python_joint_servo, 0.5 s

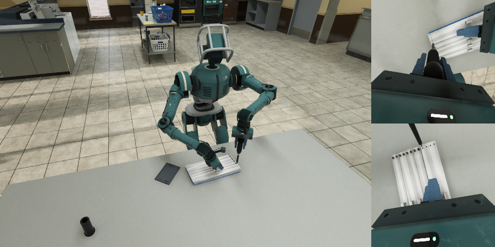R joints 56 33 -60 72 -88 72 -63, 543 -115 49, 0 59 -81, 100 0 0, 0. L joints 95 6 -96 66 -83 87 29, 529 -6 176, 0 0 -100, -50 -87 0, 35. Torso joints 355. Base. Camera 1366 -572 999, -79 23 -57, 28 96 0
right.servo_j([0.977, 0.571, -1.049, 1.265, -1.536, 1.253, -1.100])
right.gripper.move(0.000)
left.servo_j([1.665, 0.104, -1.683, 1.150, -1.444, 1.519, 0.511])
left.gripper.move(0.035)
torso.move(0.355)
base.move(0.000, 0.000, 0.000)

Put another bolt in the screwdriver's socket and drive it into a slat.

right.servo_j([0.977, 0.572, -1.048, 1.267, -1.536, 1.252, -1.099])
left.servo_j([1.650, 0.108, -1.691, 1.158, -1.455, 1.502, 0.514])
left.gripper.move(0.000)
